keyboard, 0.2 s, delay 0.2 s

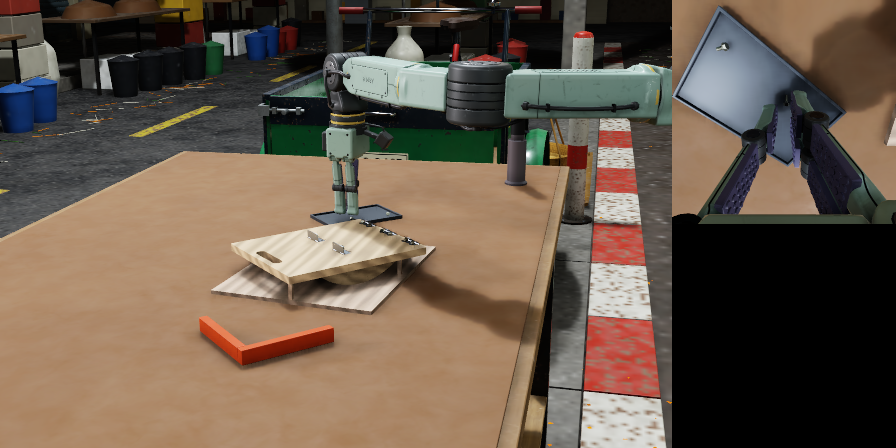R 16 449 1675, 0 100 0, -41 0 -91, 12. Base. Camera 483, -1 28 96, 100 2 0

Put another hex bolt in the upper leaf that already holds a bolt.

> a1 f6 s1 q1 x1
